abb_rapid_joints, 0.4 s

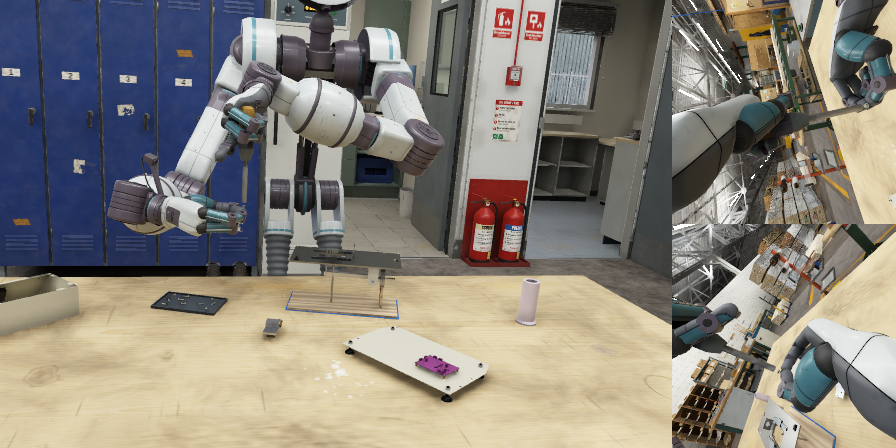R joints 38 23 5 80 99 -73 22, 742 -247 242, -16 99 -3, 98 15 -14, 0, tips 24 49 133, 28 65 135, 9 54 85. L joints 81 2 -69 95 -6 -83 -5, 793 -211 398, 77 48 -42, -55 83 -7, 0, tips 84 -118 98, 31 -45 93, 8 -44 71. Torso joints 518. Base. Camera 1966 -312 532, -95 20 -24, 19 98 6
T_ROB_R: MoveAbsJ [38.2,23.5,5.2,80.4,99.5,-73.2,21.8], vmax, fine, tool0;
T_ROB_R: g_MoveTo 0.0;
T_ROB_R: Set_thumb [23.7,49.5,132.7];
T_ROB_R: Set_index [27.9,64.8,134.7];
T_ROB_R: Set_middle [9.0,54.1,85.3];
T_ROB_L: MoveAbsJ [80.8,2.3,-68.7,94.6,-6.0,-82.7,-4.6], vmax, fine, tool0;
T_ROB_L: g_MoveTo 0.0;
T_ROB_L: Set_thumb [84.4,-117.9,97.8];
T_ROB_L: Set_index [30.7,-45.3,92.8];
T_ROB_L: Set_middle [7.8,-44.2,71.3];
Set_torso [518.0];
Set_base [0.0,0.0,0.0];

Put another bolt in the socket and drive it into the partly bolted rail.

T_ROB_R: MoveAbsJ [38.2,23.7,5.2,81.5,99.4,-73.1,23.0], vmax, fine, tool0;
T_ROB_R: Set_thumb [24.0,52.2,131.2];
T_ROB_R: Set_index [27.9,62.8,134.7];
T_ROB_R: Set_middle [8.9,54.2,85.0];
T_ROB_L: MoveAbsJ [80.8,2.3,-68.5,94.6,-5.7,-82.8,-4.6], vmax, fine, tool0;
T_ROB_L: Set_thumb [83.5,-118.0,98.4];
T_ROB_L: Set_index [31.0,-45.8,86.5];
T_ROB_L: Set_middle [7.4,-48.5,68.5];
Set_base [0.1,0.0,0.0];
